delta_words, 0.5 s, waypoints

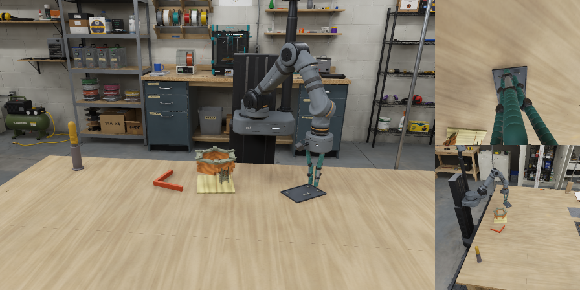R 385 561 1163, 1 100 0, 92 -1 -40, 14. Base. Camera 595, 0 33 94, 100 0 0

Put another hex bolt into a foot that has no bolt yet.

R left 15 down 9 near 1 ccw 8 B500500500
